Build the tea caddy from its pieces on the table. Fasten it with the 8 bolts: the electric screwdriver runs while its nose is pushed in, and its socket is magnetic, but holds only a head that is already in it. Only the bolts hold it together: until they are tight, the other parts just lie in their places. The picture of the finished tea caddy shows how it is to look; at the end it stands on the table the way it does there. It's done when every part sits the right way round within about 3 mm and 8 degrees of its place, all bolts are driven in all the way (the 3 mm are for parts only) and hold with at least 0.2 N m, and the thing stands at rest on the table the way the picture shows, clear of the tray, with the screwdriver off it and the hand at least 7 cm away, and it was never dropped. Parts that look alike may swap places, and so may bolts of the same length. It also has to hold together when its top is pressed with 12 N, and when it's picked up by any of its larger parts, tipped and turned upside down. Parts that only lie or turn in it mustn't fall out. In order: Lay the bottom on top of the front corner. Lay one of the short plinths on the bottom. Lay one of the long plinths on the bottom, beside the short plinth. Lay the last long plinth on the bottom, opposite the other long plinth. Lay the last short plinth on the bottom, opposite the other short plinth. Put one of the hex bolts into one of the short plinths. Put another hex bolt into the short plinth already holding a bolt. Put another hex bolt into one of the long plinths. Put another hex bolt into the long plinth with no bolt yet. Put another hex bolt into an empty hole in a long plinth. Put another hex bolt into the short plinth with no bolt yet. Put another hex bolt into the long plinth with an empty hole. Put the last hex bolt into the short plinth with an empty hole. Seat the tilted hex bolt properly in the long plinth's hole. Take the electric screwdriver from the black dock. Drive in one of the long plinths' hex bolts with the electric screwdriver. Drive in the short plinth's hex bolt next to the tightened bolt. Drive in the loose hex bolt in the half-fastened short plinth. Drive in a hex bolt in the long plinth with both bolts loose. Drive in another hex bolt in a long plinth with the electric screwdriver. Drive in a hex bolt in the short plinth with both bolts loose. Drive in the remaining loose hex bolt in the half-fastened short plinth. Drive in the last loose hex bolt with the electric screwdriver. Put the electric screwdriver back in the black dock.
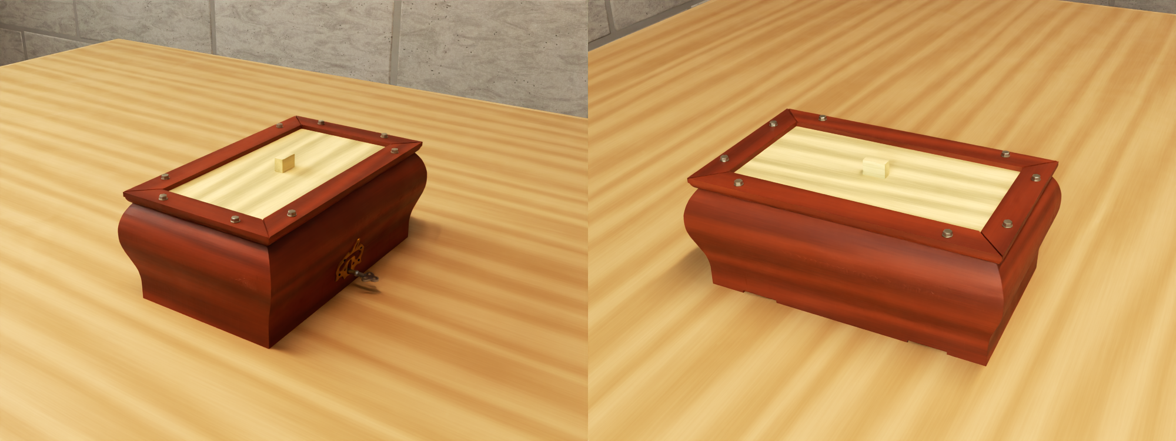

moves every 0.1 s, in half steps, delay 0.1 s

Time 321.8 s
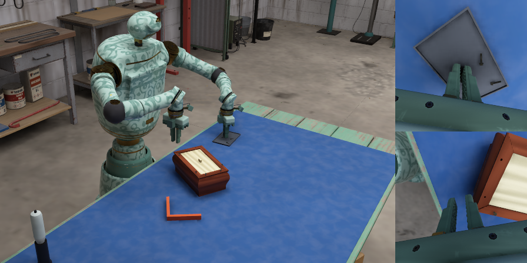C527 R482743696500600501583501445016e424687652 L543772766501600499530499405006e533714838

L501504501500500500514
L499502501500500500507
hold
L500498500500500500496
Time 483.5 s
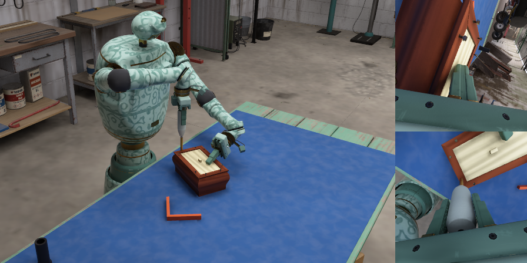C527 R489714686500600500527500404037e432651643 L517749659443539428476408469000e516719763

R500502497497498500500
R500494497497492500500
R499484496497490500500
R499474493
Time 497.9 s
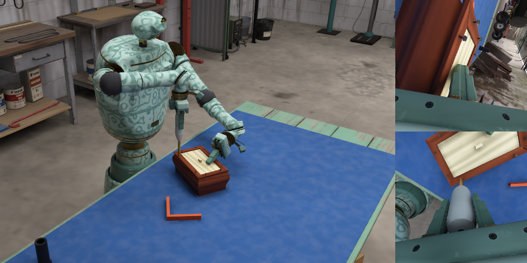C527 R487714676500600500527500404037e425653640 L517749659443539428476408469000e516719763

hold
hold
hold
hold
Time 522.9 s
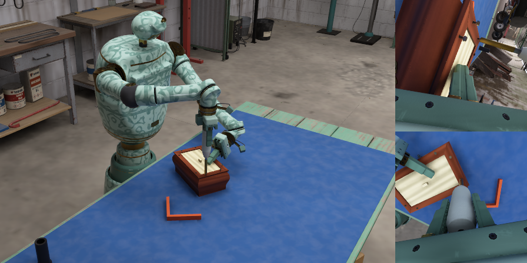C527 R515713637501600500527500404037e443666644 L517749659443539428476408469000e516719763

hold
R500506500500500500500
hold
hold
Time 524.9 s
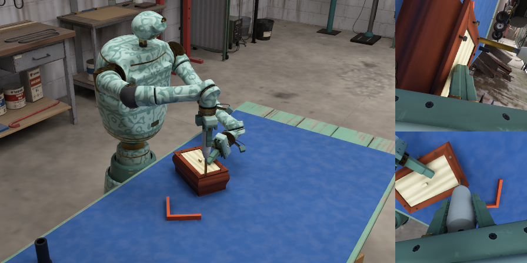C527 R515713637501600500527500404037e443667644 L517749659443539428476408469000e516719763

hold
R500508500
hold
hold
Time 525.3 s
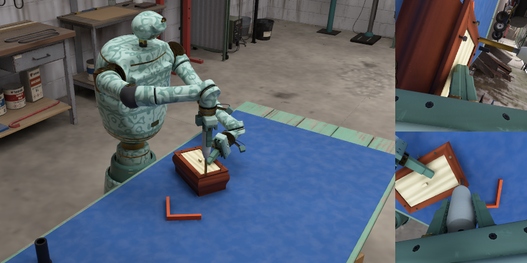C527 R515713637501600500527500404037e443667644 L517749659443539428476408469000e516719763

hold
hold
hold
R501508499
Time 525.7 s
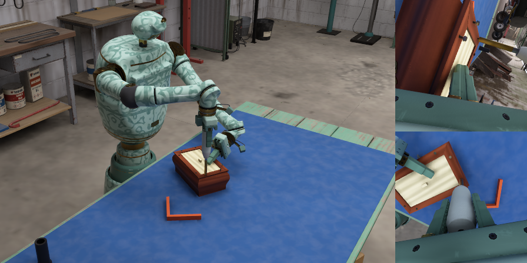C527 R515713638501600500527500404037e443667644 L517749659443539428476408469000e516719763

hold
hold
hold
hold
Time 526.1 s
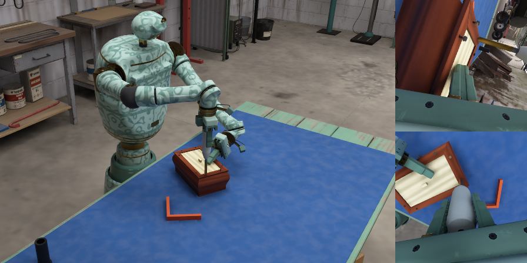C527 R515714637501600500527500404037e443667644 L517749659443539428476408469000e516719763

R500508500
hold
hold
hold
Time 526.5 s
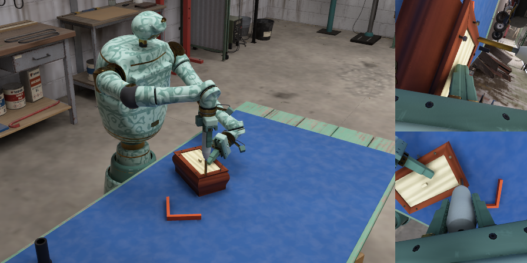C527 R515714637501600500527500404037e443667644 L517749659443539428476408469000e516719763

hold
hold
R499508499
hold
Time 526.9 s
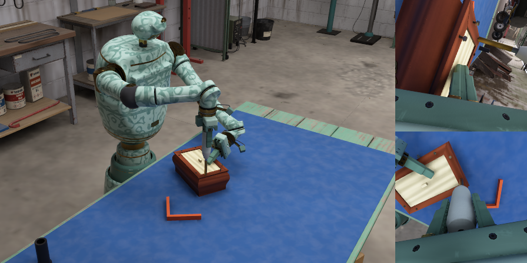C527 R515714637501600500527500404037e443667644 L517749659443539428476408469000e516719763

hold
R500508500
hold
hold
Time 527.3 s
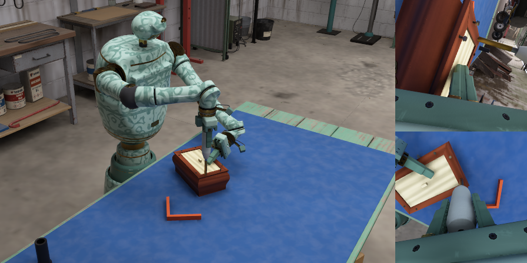C527 R515714637501600500527500404037e442667643 L517749659443539428476408469000e516719763

hold
R501508499
hold
R500508500
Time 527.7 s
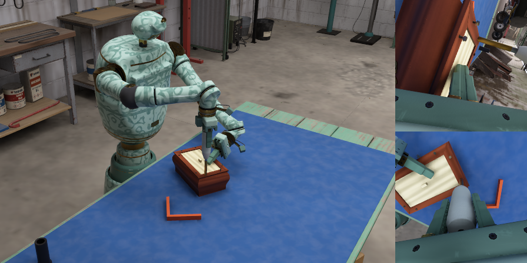C527 R515714637501600500527500404037e443667644 L517749659443539428476408469000e516719763

hold
hold
hold
hold
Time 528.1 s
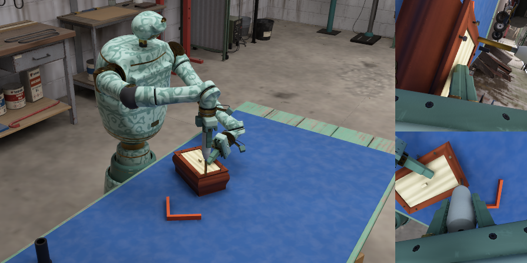C527 R515714637501600500527500404037e443667644 L517749659443539428476408469000e516719763

R500508500
hold
Re503530497
hold
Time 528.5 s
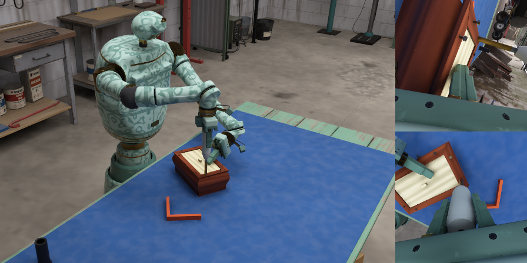C527 R515714637501600500527500404037e443667644 L517749659443539428476408469000e516719763

hold
hold
hold
hold
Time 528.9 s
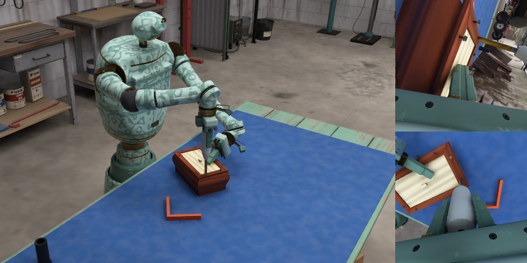C527 R515714637501600500527500404037e443671643 L517749659443539428476408469000e516719763

hold
hold
R500502500500496500500
R500492500500492500500
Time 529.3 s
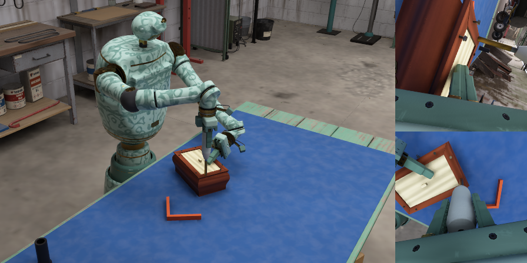C527 R515714637501600500527500404037e443671643 L517749659443539428476408469000e516719763

R501476501500490500500
R507456501
R520444508500500500500
R537456517500504500500
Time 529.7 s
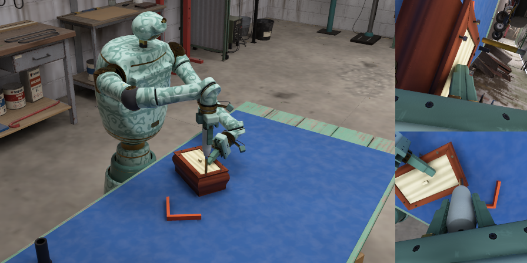C527 R516709638501600500532500405037e444668644 L517749659443539428476408469000e516719763

R550478524500504500500
R560498528500504500500
R557514525500504500500
R544524521500504500500
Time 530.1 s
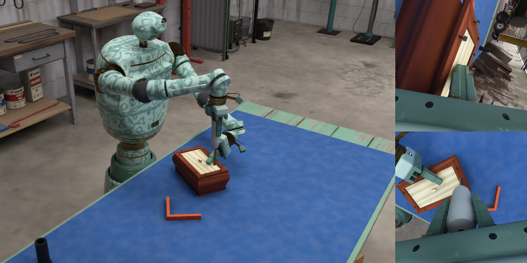C527 R526704642500600501529501404037e455664653 L517749659443539428476408469000e516719763

R527524513
R510518504
R503510500
R500502500
